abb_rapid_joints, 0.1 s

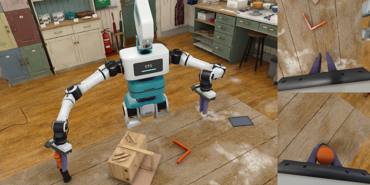R joints 62 65 -58 57 -113 76 -141, 527 -642 874, 19 -21 -96, -74 -67 -1, 36. L joints 69 49 -55 105 -99 112 -28, 451 259 978, 0 0 -100, -98 -21 0, 20. Torso joints 369. Base. Camera 1415 -338 1854, -82 16 -55, 25 97 -8
T_ROB_R: MoveAbsJ [62.2,64.6,-58.3,57.1,-113.0,75.9,-141.2], vmax, fine, tool0;
T_ROB_R: g_MoveTo 36.3;
T_ROB_L: MoveAbsJ [69.3,48.7,-54.6,105.0,-98.9,111.8,-27.7], vmax, fine, tool0;
T_ROB_L: g_MoveTo 20.3;
Set_torso [368.6];
Set_base [0.0,0.0,0.0];

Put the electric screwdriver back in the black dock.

T_ROB_R: MoveAbsJ [62.3,65.0,-58.3,58.0,-112.9,76.4,-140.8], vmax, fine, tool0;
T_ROB_R: g_MoveTo 0.4;
T_ROB_L: MoveAbsJ [69.2,48.8,-54.6,105.2,-98.8,111.8,-27.7], vmax, fine, tool0;
Set_base [-0.2,0.0,0.0];
